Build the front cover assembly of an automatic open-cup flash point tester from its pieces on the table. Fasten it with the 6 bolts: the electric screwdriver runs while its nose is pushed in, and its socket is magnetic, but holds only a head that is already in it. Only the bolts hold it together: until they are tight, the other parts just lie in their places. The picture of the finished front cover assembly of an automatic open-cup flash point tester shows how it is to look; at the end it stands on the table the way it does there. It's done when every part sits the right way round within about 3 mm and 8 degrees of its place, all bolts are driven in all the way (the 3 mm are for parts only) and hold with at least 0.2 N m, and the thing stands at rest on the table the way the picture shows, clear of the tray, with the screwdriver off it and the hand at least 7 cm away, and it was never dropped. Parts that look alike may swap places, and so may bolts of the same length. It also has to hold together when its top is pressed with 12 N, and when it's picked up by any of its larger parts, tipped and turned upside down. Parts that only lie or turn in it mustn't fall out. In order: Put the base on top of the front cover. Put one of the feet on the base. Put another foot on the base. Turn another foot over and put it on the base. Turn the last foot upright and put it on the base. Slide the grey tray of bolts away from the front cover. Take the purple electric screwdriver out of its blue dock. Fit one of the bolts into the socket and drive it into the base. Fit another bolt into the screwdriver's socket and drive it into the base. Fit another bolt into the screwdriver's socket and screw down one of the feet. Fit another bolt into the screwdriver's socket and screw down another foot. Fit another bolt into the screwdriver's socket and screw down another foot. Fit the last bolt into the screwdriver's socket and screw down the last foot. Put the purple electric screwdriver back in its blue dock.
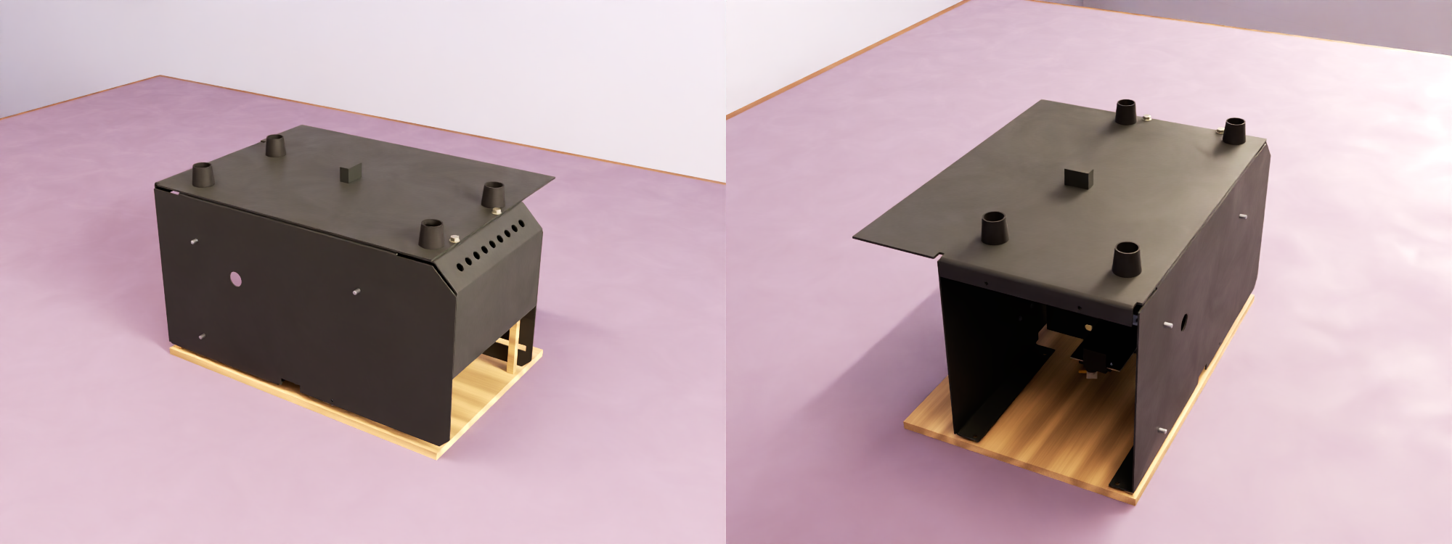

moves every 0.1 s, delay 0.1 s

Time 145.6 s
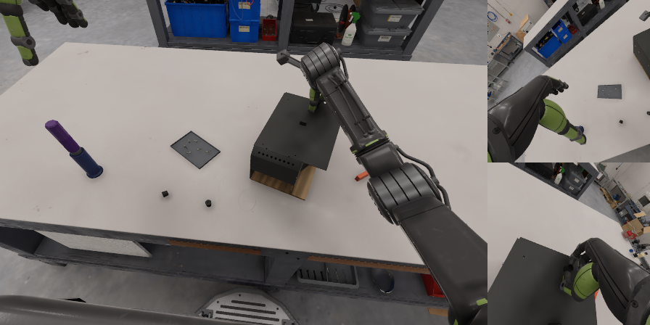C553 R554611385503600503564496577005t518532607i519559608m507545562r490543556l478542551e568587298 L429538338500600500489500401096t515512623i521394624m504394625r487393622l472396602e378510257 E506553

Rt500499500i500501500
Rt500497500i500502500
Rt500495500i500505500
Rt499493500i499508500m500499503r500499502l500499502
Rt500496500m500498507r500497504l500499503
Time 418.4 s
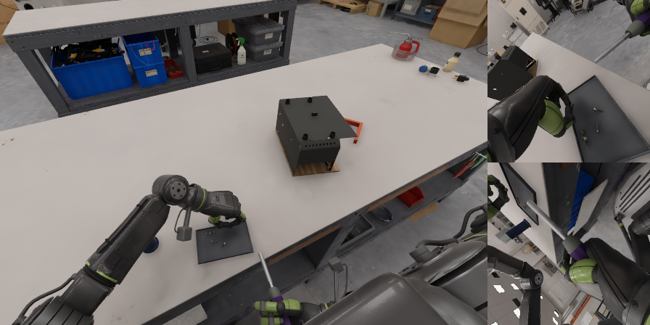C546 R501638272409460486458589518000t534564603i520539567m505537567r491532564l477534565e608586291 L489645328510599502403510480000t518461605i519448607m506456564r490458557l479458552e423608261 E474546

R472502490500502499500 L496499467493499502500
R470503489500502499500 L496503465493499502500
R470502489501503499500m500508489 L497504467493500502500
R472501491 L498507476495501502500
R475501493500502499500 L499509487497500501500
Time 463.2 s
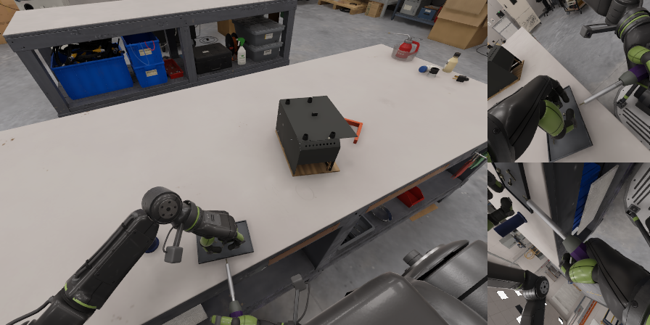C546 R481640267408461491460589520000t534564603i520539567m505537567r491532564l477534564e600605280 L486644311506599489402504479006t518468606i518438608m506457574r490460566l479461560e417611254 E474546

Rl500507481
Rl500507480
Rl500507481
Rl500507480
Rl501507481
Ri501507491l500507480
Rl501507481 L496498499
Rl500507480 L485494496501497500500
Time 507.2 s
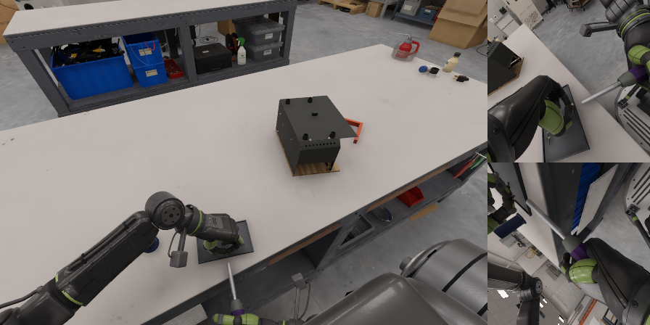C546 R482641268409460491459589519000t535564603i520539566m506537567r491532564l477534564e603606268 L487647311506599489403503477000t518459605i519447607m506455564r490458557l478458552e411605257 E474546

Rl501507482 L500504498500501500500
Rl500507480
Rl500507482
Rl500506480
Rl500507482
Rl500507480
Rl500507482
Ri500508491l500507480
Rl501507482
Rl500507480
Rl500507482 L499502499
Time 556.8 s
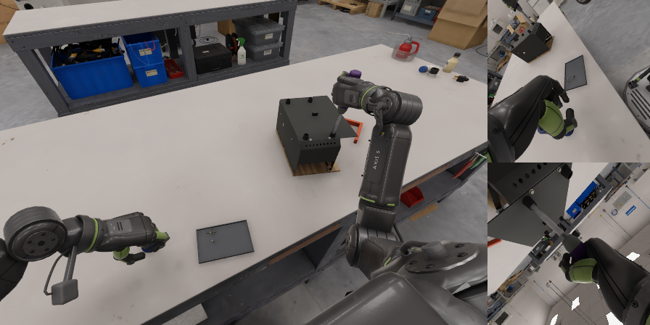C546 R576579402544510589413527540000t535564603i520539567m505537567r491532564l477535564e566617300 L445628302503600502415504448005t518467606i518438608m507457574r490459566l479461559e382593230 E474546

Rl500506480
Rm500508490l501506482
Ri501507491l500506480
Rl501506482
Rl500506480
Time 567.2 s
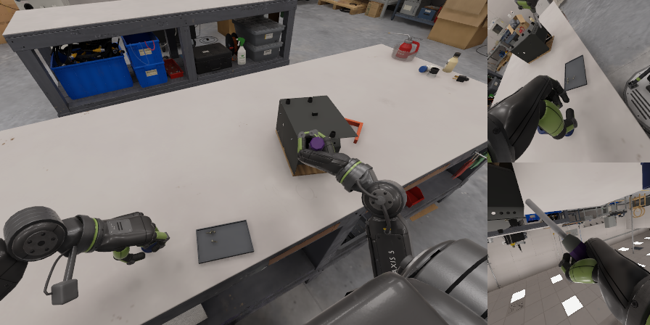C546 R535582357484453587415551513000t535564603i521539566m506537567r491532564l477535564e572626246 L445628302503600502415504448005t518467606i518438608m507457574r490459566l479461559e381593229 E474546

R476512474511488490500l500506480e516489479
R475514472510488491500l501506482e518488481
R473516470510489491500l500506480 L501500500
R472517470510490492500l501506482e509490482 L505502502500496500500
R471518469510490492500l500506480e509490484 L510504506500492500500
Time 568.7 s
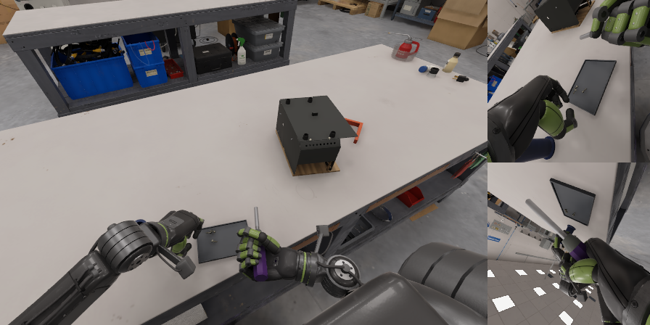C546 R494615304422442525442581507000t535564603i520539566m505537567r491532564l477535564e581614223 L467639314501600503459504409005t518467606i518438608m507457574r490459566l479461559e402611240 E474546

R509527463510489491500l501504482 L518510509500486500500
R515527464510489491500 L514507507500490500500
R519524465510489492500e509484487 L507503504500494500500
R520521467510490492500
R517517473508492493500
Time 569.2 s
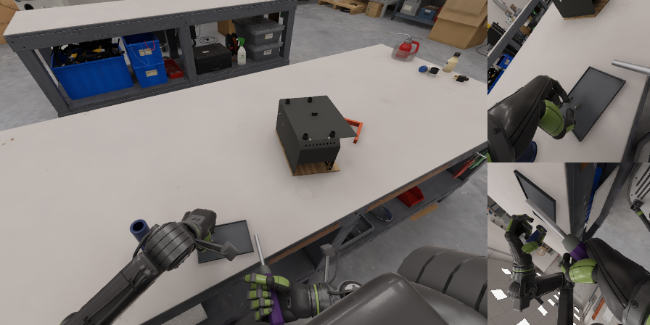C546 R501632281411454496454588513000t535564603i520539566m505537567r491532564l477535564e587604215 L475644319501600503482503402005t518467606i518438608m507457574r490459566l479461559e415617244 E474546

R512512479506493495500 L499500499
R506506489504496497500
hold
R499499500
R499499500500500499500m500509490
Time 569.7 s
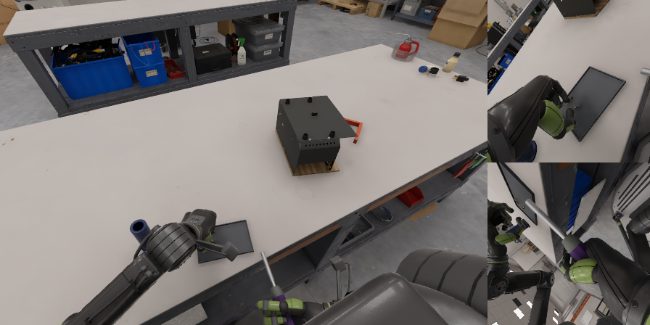C546 R505637273409461485458589517000t535564603i520539566m506537567r491532564l477535564e589601214 L476644319501600503482503402005t518467606i518438608m507457574r490459566l479461559e415617244 E474546

hold
Rr499510488
hold
hold
Ri501507490
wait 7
Rm499509490
Rr499510487
hold
Ri500508491
hold
hold
hold
hold
Rr498510487
hold
hold
Rl501506482
Ri501507491l501506481
Rl501506482
Rl500505481
Rl501506482
Rl500505481
Rl501506482
Rl500505481
Rl501506482
Rl500506481
Rl501506482 L501503501500504500500
Rl500506481 L504508501501508500500
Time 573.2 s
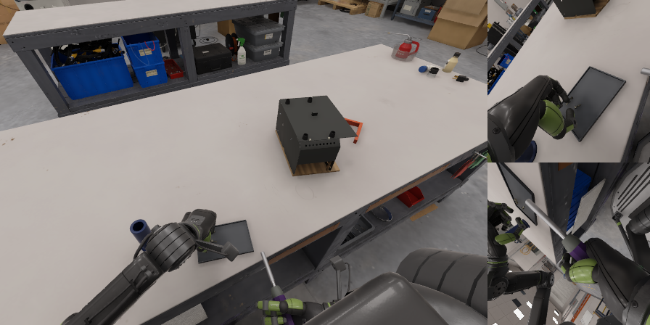C546 R505637273409461485459590516000t535564603i520539566m505537567r491532564l477535564e589601214 L476644319501600503482503402005t518467606i518438608m507457574r490459566l479461559e415617244 E474546

Rm500509490l501506482 L504510501501508500500
Rl500506481 L503510500500506500500
Rl501506482 L502509500500504500500
Rl500506481 L500508500
Rl501506482 L499505500
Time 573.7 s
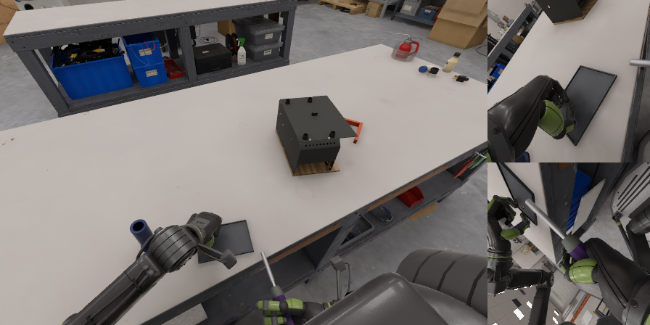C546 R505637273409461485459590516000t535564603i520539566m506537567r491532564l477535564e589601214 L478649319501600504470504405005t518467606i518438608m507457574r490459566l479461559e414617244 E474546

Rl500506481
Rl501506482
Rl500506481
Rr499510488l501506482
Rl500505481
Rl501506482 L499501500
Rl500506481 L499502500
Rl501506482 L499502500
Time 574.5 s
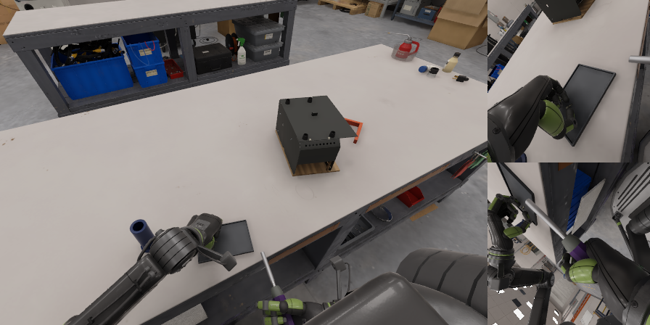C546 R505637273409461485459590516000t535564603i520539566m506537567r491532564l477535564e589601214 L478651319501600504470504405005t518467606i518438608m507457574r490459566l479461559e414617243 E474546

L500502500t499498500i500503500
Rl500505481 L500503500t500498499i500502499
Rl501505481 L499504500t500496499i500504499m500500498r500500498l500500498
Rl501506482 Lt501494498i501505498m500500497r500500497
Rl501505481 Lm500500497l501500497
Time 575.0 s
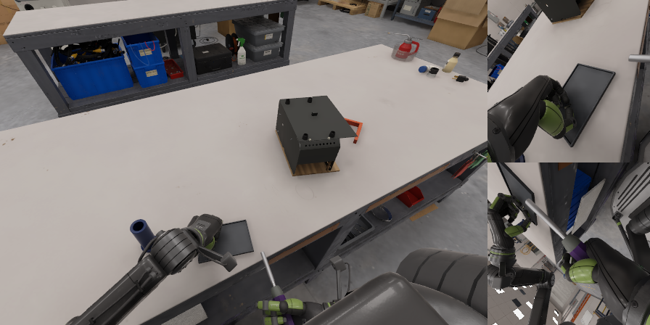C546 R505637273409461485459590517000t535564603i520539566m506537567r491532564l477535564e589601214 L478651320501600504470504405002t517465605i518441607m507457574r490459566l479461559e415617243 E474546

Rl501506482 Lm500500497r500500497
Rl501505481 L499503500t500498500m500500497r500500497l501499497
Rl501504482 Lt500500501m500500497
Lt500502502i500499502m500500497r500500497l500500498
L499503499t499505503i499496503m500500497l500499498
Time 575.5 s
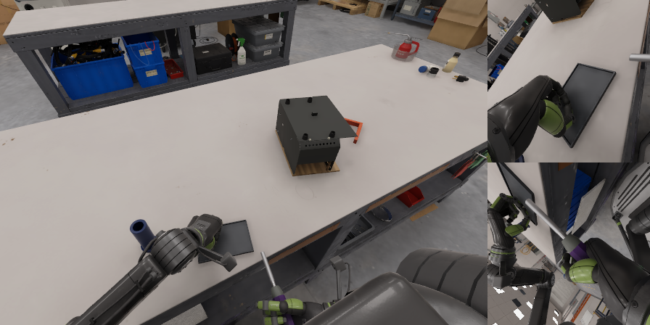C546 R505637273409461485459590517000t535564603i520539566m506537567r491532564l477535564e589601214 L478652320501600504470504405000t518460603i519445605m507457569r490459561l479460555e415617243 E474546

Lt499504503i499498503m500500501r499499500l500500501
Lt500501501i500500501r499499502l500500502
Lt500498500i500502500m500500501r500499501l500500501
R499499501i500508491 Lt501496499i501503499m500499498r500499498l500499498
Lm500500497
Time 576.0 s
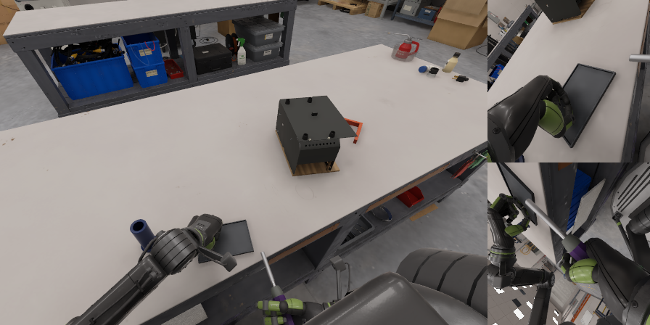C546 R505637273409461485459590517000t535564603i520539566m506537567r491532564l477535564e589601214 L478652320501600504470505405000t518460604i519445605m507457568r490459561l479460555e415617243 E474546

Rr498510487 Li500503500m500500497r500499497
L499503499m500500497r500499497l500499498
hold
Lt500497499m500499498
Rl500505481 Li501504499
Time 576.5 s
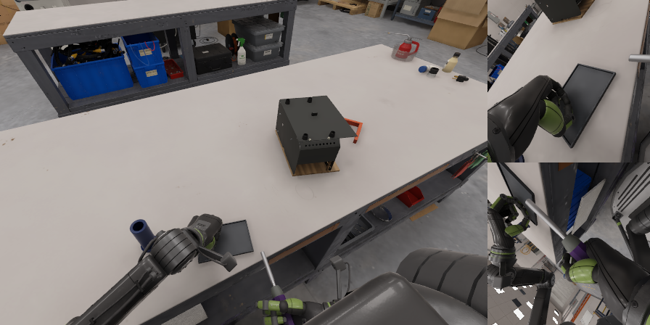C546 R505637274409461485459590517000t535564603i520539566m506537567r491532564l477535564e589601214 L478652320501600505470505405000t518459604i519446606m507456563r490457556l478458551e415617243 E474546

Rl500506482
Ri501508491l500506481
Rl501506482
Lt500496499e526520482
Rr499510487l501505481 Lt500497499
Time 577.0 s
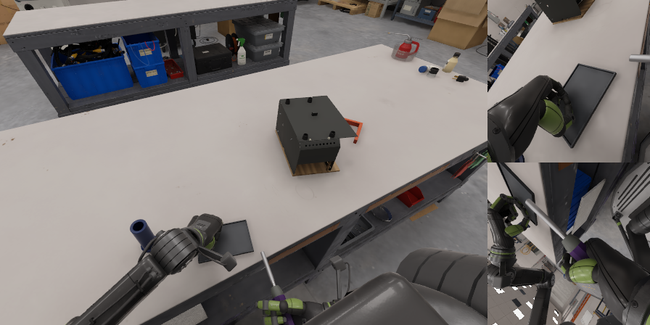C546 R505637273409461485459590516000t535564603i520539566m506537567r491532564l477535564e590601214 L478651320501600505470505405000t518459604i520446606m507455563r490457556l478458551e419621240 E474546

L499500498i500503499
Rl501506482 L499495500t500498499i500503499
Rl500505481 L499490501i500502499
Rl501506482 L499487501t500498499
Rl500505481 L499490500
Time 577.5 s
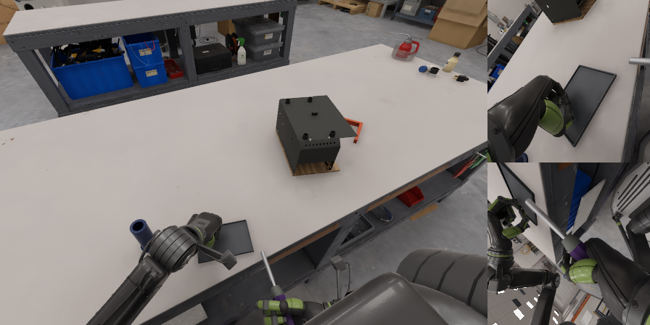C546 R505637273409461485459590516000t535564603i520539566m506537567r491532564l477535564e590601214 L478648320501600504470504405000t518459605i519446607m507455563r490457556l478458551e421621240 E474546

Rm499509490l501506482 Li500503499m500500501
Rl501504482
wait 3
Lr500500501
hold
Lm500500501l500501501
Ri501507491 Lt500498499
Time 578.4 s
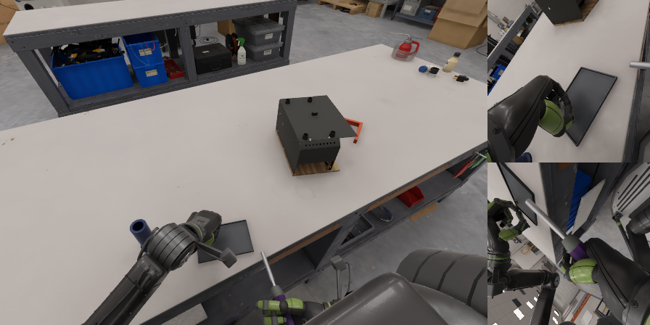C546 R505637273409461485459590516000t535564603i520539566m505537567r491532564l477535564e589601214 L478647320501600504470504405000t518459605i519446607m507455564r490457557l478458551e421621240 E474546

hold
hold
hold
hold
hold
Rm500509490
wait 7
Rl502504481 Lt500498500
Rl502504482
hold
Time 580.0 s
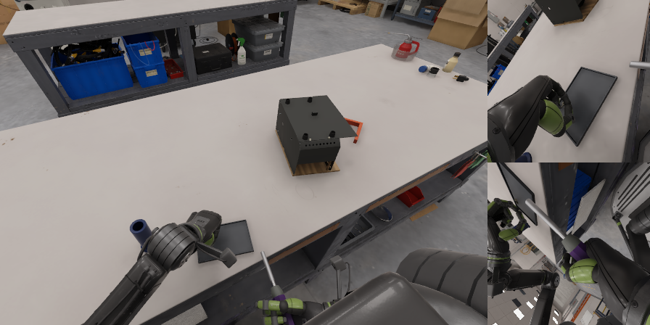C546 R505637273409461485459590516000t535564603i520539566m506537567r491532564l477535564e589601214 L478647320501600504470504405000t518459605i519446607m507455564r490457557l478459552e421621240 E474546

Lt500497499i501503498
Rl500506482
Rl500506480
Rl500506482
Rl500506480
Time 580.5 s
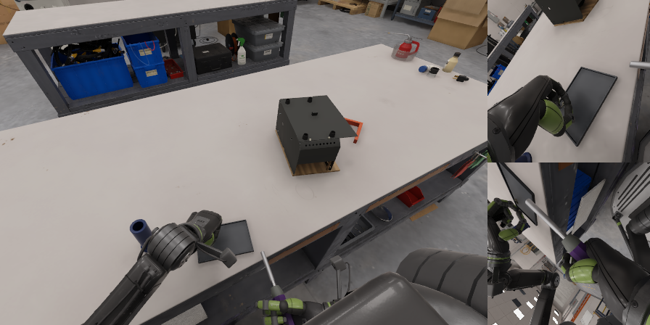C546 R505637273409461485459590516000t535564603i520539566m506537567r491532564l477535564e589601214 L478647320501600504470504405000t518459606i519446607m507455564r490457557l478459552e421621240 E474546

Ri500508491l500506482
Rr498510488l500506480
Rl501506482
Rl500506480
Rl501506482
Rl500506480
Rl501506482
Rl500506480
Rl501506482
Rl500506480 Li500504497
Rl501506482
Rl500506480
Rl501506482
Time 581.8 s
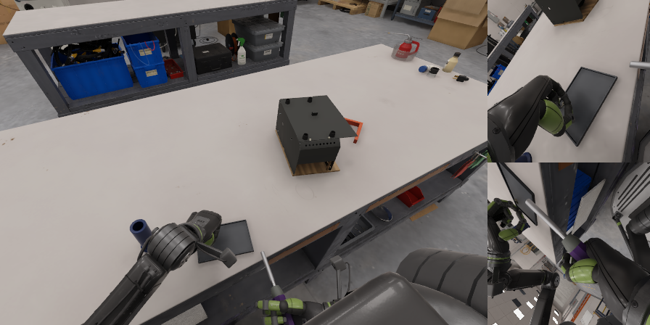C546 R505637273409461485459590516000t535564603i520539566m506537567r491532564l477535564e589601214 L478647320501600504470504405000t517459606i519446607m507455564r490457557l478459552e421621240 E474546

Rl500506480 Lt501498499
Rl501506482
Rl500506480
Rl501506482
Rl500506480
Rl501506482
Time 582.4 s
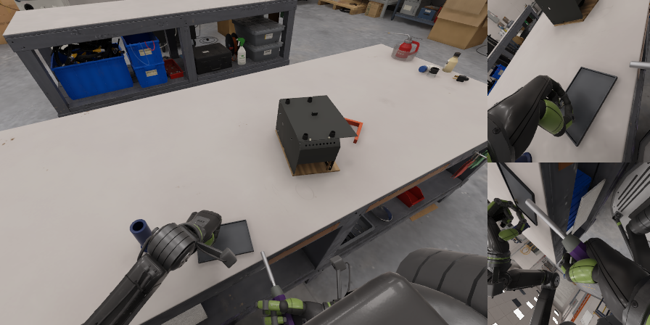C546 R505637273409461485459590516000t535564603i520539566m506537567r491532564l477535564e589601214 L478647320501600504470504405000t518459606i519446607m507455564r490457557l478459552e421621240 E474546

Ri501507490r499510487l500506480
Rl501506482 Lt500498499
Rl500506480
Rl501506482 Le495496503
Rl500506480 Le482487511
Rl501506482 Le473478519
Rl500506480 Le472474521
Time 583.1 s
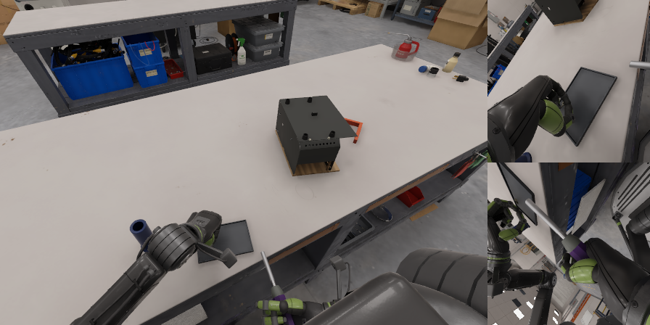C546 R505637273409461485459590516000t535564603i520539566m506537567r491532564l477535564e589601214 L478647320500600504470504405000t518459606i519446607m507455564r490457557l478459552e414616245 E474546

Rm499509490l500506482 Le475472522
Rl500506480 L500499500e478470522
Ri501508491l501506482 Le481468522
Rl500506480 Le484466522
R499499500501500499500l501506482 Le487466522
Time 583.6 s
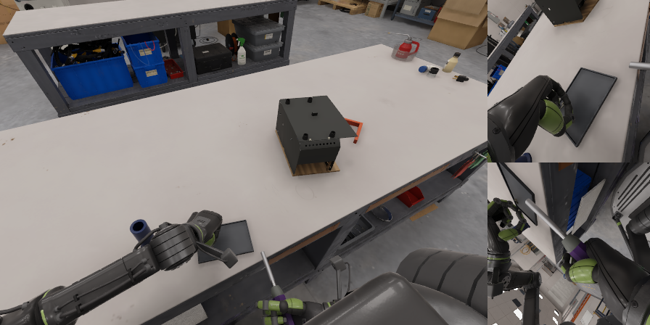C546 R505637273409461485459590516000t535564603i520539566m505537567r491532564l477535564e589601214 L478647320501600504470504405000t518459606i519446607m507455564r490457557l478459552e403600257 E474546

Rl500506480 Le490465522
R499499500500500499500l501506482 Le493464522
Rl500506480e497501498 Le497463521
Rl501506482 Le500462520
Rl500506480 Le503464519
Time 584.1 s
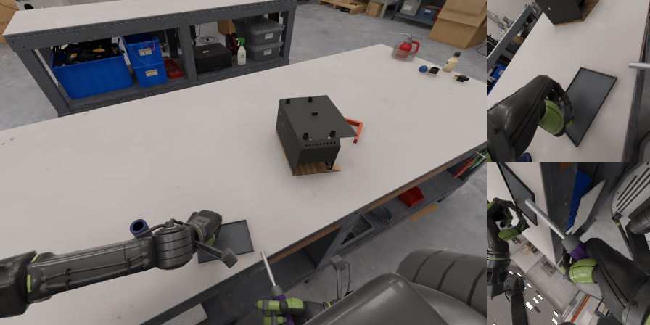C546 R505637274409461485459590517000t535564603i520539566m505537567r491532564l477535564e589601213 L478647320501600504470504405000t518459606i519446607m507455564r490457557l478459552e400580268 E474546

Rl501506482 Le503477512
Ri500508491l500506480
Rm500509490l501506482
Rl500506480
Rl501506482
Rl500506480
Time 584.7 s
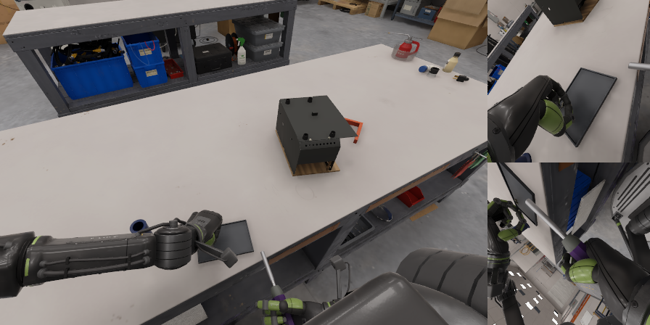C546 R505637273409461485459590517000t535564603i520539566m506537567r491532564l477535564e589601213 L478647320501600504470504405000t518459606i519446607m507455564r490457557l478459552e401574271 E474546

Rl500506482 L499500500
Rl500506480
Rl501506482
Rl500506480
Rl501506482
Rl500506480
Rr498510488l501506482
Rl500506480
Rl501506482
Rl500506480
Rl501506482
Rl500506480
Ri501507491l501506482 L499499500500499500500
Rl500506480 L499499499500496500500
Rl501506482 L500499498500492500500t499498500
Rl500506480 L500500498500487500500
Rl501506482 L500500498500484500500
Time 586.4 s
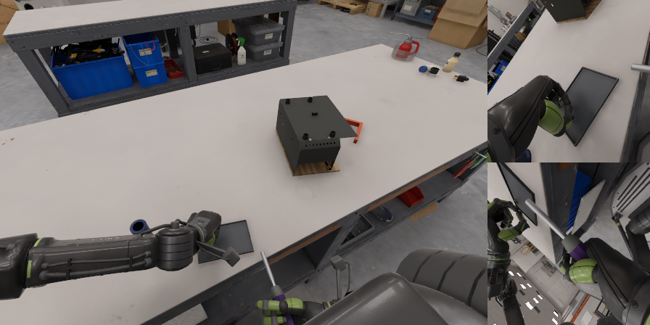C546 R505637273409461485459590517000t535564603i520539566m506537567r491532564l477535564e589601213 L478647319501600504476504403000t518459606i519446607m507455564r490457557l478459552e402575271 E474546

Rl500506480 L501500498500483500500e511510503
Rl501506482 L500500498500483500500
Rl500506480 L500500499500482500500
Rl501506482 L500501499500482500500
Rr499510488l500506480 L500500499500483500500e514509504
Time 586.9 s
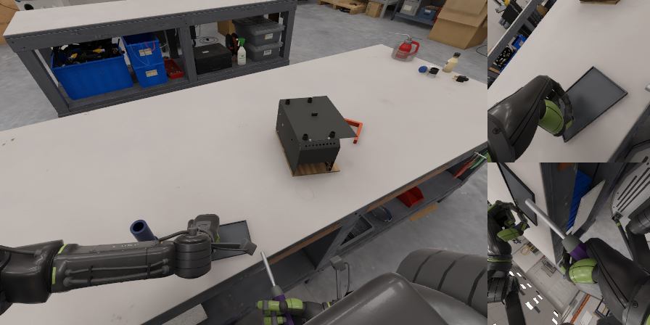C546 R505638273409461485459590517000t535564603i520539566m506537567r491532564l477535564e589601213 L478648318500600503512503401000t517459606i519446607m507455564r490457557l478459552e409584273 E474546

Rl501506482 L499500499500483500500
Rl500506480 L500500498500483500500
Rl500506482 L500501498500482500500
Rl500506480 L500501498500482500500
Rl501506482 L499500498500483500500e516508504
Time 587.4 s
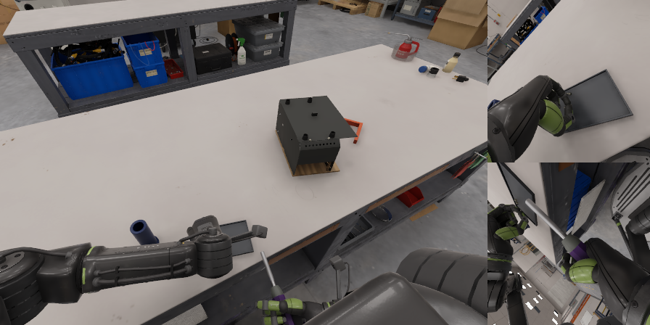C546 R505638273409461485459590517000t535564603i520539566m506537567r491532564l477535564e588601213 L478648318499600503544503410000t517459606i519446607m507455564r490457557l478459552e417590274 E474546

Rl500506480 L499500499500483500500
Rl501506482 L500500499500485500500
Rl500506480 L500501498500489500500
Rl501506482 L499503499500493501500e508509496
Rl500506480 L499505499
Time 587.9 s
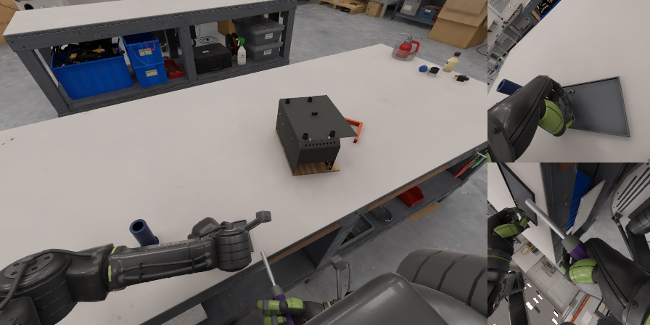C546 R505637273409461485459590517000t535564603i520539566m506537567r491532564l477535564e588601213 L478648317498600502566503425000t517459606i519446607m507455564r490457557l478459552e423594274 E474546

Rl501506482 L499507499500499500500i501503498e502510494
Rl500506480 Lt500499500i500501499
Rl500506482 L499501500t500501500i500499500
Rl500506480 Lt500504500i499497500
Rl501506482 Lt500506501i499495500
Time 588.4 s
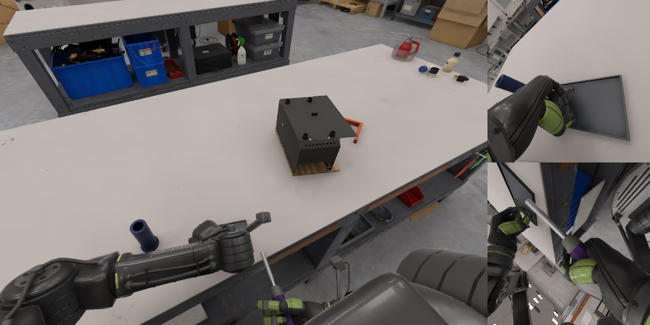C546 R505637273409461485459590517000t535564603i520539566m506537567r491532564l477535564e588601213 L478651317498600502568503426000t517459606i519446607m507455564r490457557l478459552e424596272 E474546

Rl500506480 Lt500506500i499495500m500500502r500500502l501501503
Rl501506482 Lt500504500m500500506r500503504l501501504
Rl500506480 Li500498500r500503504l500501503
Ri500508491l501506482 L499498500m499500506r500501503
Rm499509490l500506480 L499493500m499500502r500500502l500500502
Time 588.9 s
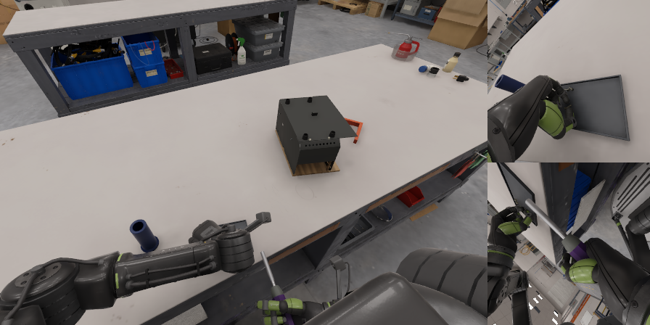C546 R505637273409461485459590517000t535564603i520539566m506537567r491532564l477535564e588601213 L478651317498600502567503426003t517466606i518440607m507456569r490460561l479460556e424596272 E474546

Rl501506482 L499488500m500500502r500500502
Rr498510487l500506480 L499491500m500500502r500500502
Rl501506482 L500496500m500501503r500500502l500500502
Rl500506480 Lm500500502r500500502
Rl501506482 Lm500500501r500500502
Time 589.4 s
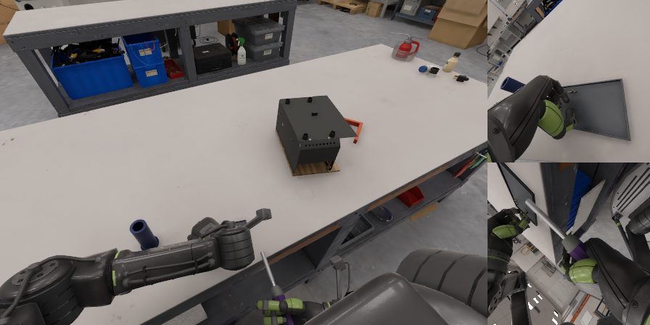C546 R505637273409461485459590517000t535564603i520539566m505537567r491532564l477535564e588601213 L478647317498600502567503426004t517466606i518439607m506456573r490460564l478460558e424595273 E474546

Rl500506480 Ll501501501
Rl501506482
Ri501507491l500506480
Rl501506482
Rr499510487l500506480
Rl501506482
Rl500506480
Rm500509490l501506482
Rl500506480
Rl501506482
Rl500506480
Rl501506482
Rl500506480
Rl501506482
Rl500506480
Rl500506482
Rl500506480
Rl501506482
Rl500506480
Rl501506482
Rl500506480
Rl501506482
Rl500506480
Rl501506482
Rl500506480
Rl501506482
Rl500506480
Rl501506482
Rl500506480
Rl500506482
Rl500506480
Rl501506482
Rl500506480
Rr498510488l501506482
Rl500506480
Rl501506482
Rl500506480
Rl501506482
Rl500506480
Rl501506482
Rl500506480
Rl501506482
Rr499510488l500506480
Rl501506482
Rl500506480
Rl501506482
Rl500506480
Rl501506482
Rl500506480 Le502513491
Rl500506482 Le505524483
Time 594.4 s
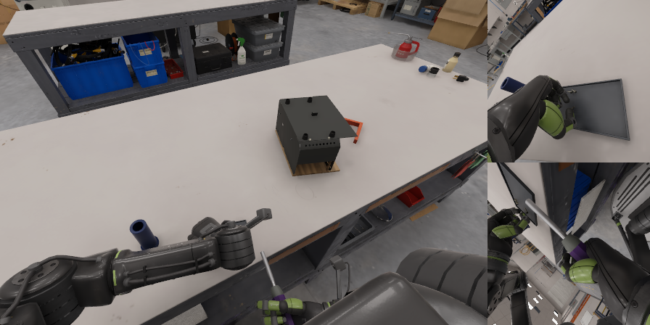C546 R505637273409461485459590517000t535564603i520539566m505537567r491532564l477535564e588601213 L479647317498600503567503426004t517466606i518439607m506456574r490460566l479461560e424595273 E474546

Rl500506480 Le507526481
Rl501506482 Le508525482
Rl500506480 Le510523482
Rl501506482
Rl500506480 Le503505495
